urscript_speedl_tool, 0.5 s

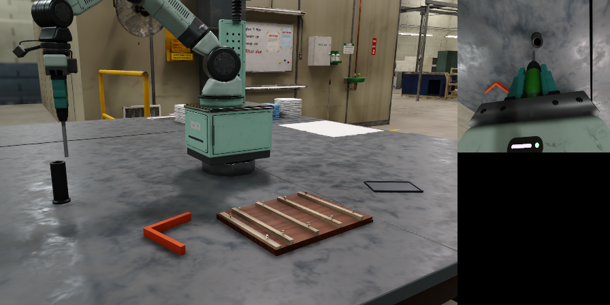R -440 94 987, 0 100 1, -30 -1 95, 29. Camera 371, 0 22 97, 100 0 0

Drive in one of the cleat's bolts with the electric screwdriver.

speedl(in_tool([-0.189, -0.142, 0.005, 0.00, 0.00, 0.00]), a=5)
rq_move(254)
